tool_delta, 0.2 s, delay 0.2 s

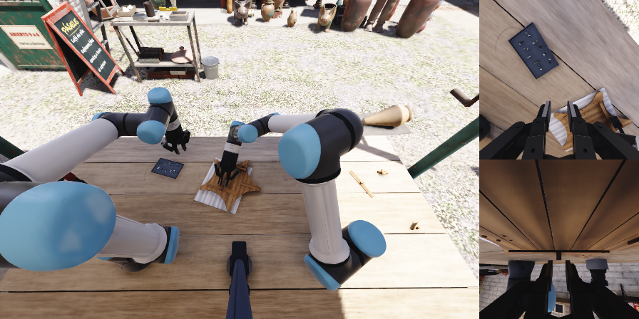R -79 799 445, -26 60 -76, 95 0 -33, 20. L -275 665 544, -1 100 0, 76 1 65, 26. Camera 855, 0 81 59, 100 0 0

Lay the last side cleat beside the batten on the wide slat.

R486528460505504505500 L500500500
